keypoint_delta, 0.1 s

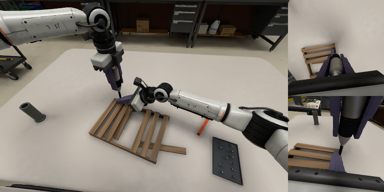R -128 462 382, -78 56 30, 36 1 93, 0. L -120 353 393, 4 100 5, 38 -6 92, 39. Base. Head 6 48. Camera 508, 0 74 67, 100 0 0

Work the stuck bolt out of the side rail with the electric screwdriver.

R510522510512514505514513504 L495510485487499478516497550 B500500500
